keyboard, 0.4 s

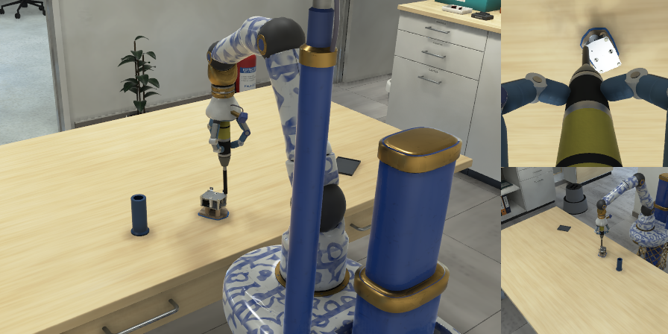R -49 689 1546, 3 100 0, -100 3 -9, 29, tips 0 -22 132, 23 10 132, -16 12 131. Base. Camera 884, 1 43 90, 100 -3 0

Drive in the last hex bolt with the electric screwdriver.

> d3 j1 x15 middle 0 0 -1
